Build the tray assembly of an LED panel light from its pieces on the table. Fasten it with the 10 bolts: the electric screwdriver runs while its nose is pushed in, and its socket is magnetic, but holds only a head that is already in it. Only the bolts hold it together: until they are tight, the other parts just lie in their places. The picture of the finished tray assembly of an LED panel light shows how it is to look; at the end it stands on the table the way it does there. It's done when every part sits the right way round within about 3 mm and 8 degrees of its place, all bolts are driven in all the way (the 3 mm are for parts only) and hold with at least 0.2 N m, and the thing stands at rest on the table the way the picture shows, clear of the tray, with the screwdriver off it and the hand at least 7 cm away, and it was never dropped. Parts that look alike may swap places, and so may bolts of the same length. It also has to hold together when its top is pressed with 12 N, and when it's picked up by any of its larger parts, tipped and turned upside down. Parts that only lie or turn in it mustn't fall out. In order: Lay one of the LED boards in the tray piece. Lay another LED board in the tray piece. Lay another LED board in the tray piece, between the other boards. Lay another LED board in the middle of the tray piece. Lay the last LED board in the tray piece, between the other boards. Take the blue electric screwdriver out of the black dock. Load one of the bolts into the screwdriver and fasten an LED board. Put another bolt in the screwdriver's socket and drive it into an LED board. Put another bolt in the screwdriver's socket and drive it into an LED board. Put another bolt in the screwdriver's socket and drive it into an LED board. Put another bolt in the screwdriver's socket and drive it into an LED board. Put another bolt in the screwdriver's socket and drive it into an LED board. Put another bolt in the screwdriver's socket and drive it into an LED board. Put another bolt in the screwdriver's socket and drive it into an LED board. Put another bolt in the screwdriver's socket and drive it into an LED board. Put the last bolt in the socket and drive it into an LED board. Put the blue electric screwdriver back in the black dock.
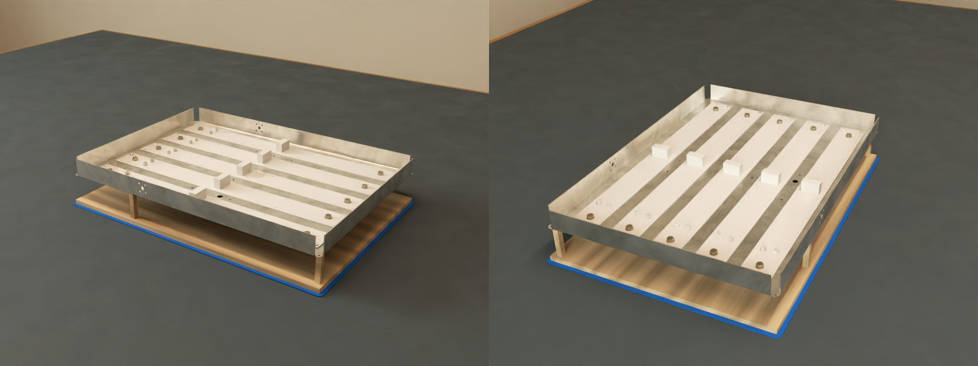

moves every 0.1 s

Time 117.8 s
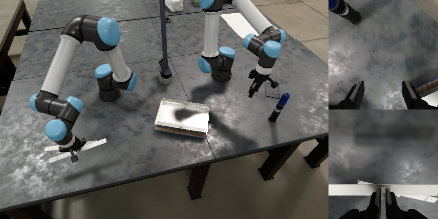C548 R394734399493595529408506461007 L630708473500600500434499425060

R546496525496477494500
R546496525496477494500
R545496525496477495500
R545498526496477495500
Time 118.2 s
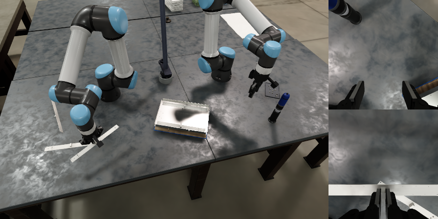C548 R417733412493598520431509428007 L630708473500600500434499425060

R546498528496477496500
R546498528496477497500
R546497527496477497500
R545496527496477497500
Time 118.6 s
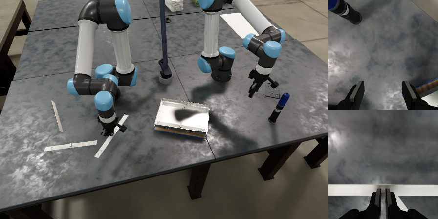C548 R437732424492599511461507408007 L630708473500600500434500425060

R546495527496476498500
R545496526496477498500
R545497526496476498500
R545498525496477499500
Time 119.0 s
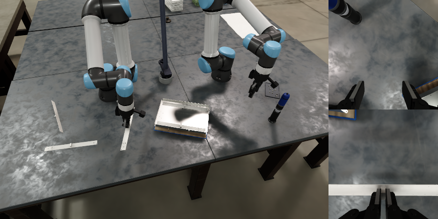C548 R457730435492600501497501400007 L630708473500600500434500425060

R546498525497477500500
R547498525497476501500
R547498526496476501500
R548498527496476501500
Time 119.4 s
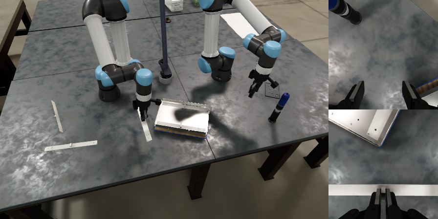C548 R478729446491599493533496406007 L630708473500600500434500425060

R546498527497477501500
R547497528497477502500
R547497528496476503500
R547497527496476504500
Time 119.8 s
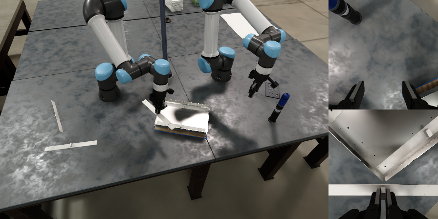C548 R498728458491598484564493424007 L630708473500600500434500425060

R546498527497477504500
R545498527497478504500
R545497525496477505500
R544497524496478505500
